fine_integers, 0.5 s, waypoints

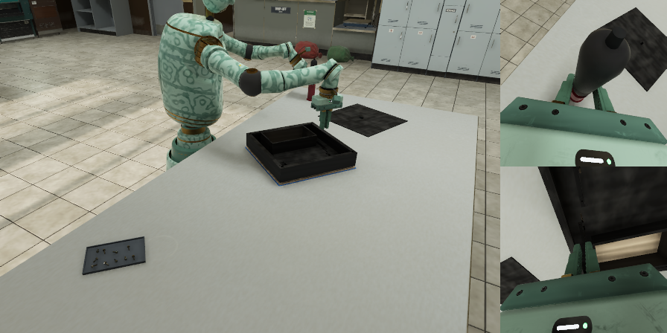R 530 -493 872, 0 0 -100, -97 -26 0, 9. L 661 119 880, 68 -26 -68, -35 -94 0, 35. Base. Camera 85 -1697 1407, 11 86 -50, 99 -13 0
52975,-49311,87173,24890,-19159,-58,879,66085,11940,87965,27110,-4893,11751,3495,0,0,0

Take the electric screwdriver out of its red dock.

52907,-49313,87238,24898,-19172,-11,940,66011,11968,93981,27096,-4890,11796,0,-1,2,1
